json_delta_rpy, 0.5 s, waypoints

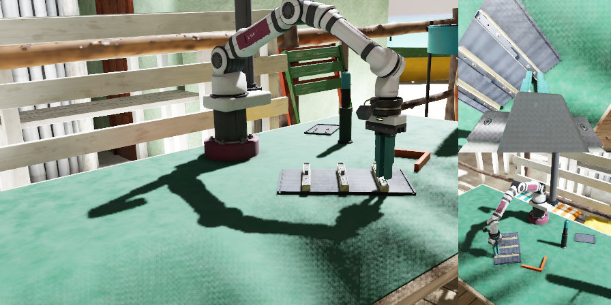R 527 40 47, 1 0 -100, 100 -5 1, 11. Camera 1165 -850 396, -78 56 -26, 60 80 -5

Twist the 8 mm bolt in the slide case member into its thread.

{"arm": {"position": {"x": 0.2, "y": 0.1, "z": 0.0}, "rotation": {"roll": 0.1, "pitch": 0.1, "yaw": 40.9}, "grip": 0.12}}
